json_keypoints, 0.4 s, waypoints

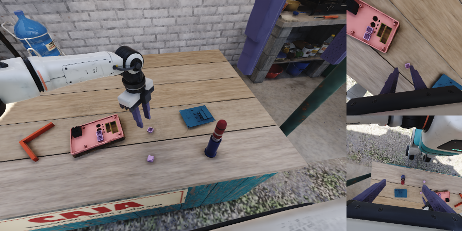R 303 -217 449, 1 0 -100, 1 100 0, 128. L 534 29 89, -1 0 -100, 77 -64 -1, 40. Base. Camera 146 -15 551, 64 -13 -76, -20 -98 0
{"right": {"points": [302.1, -216.3, 569.4, 302.4, -290.7, 449.7, 303.4, -142.7, 449.2]}, "left": {"points": [535.3, 28.7, 208.8, 557.4, 9.5, 88.6, 511.3, 47.9, 88.9]}, "base": [0.0, 0.0, 0.000]}

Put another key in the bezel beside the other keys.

{"left": {"points": [535.9, 11.0, 190.4, 560.6, -5.5, 70.3, 510.6, 27.7, 70.5]}}
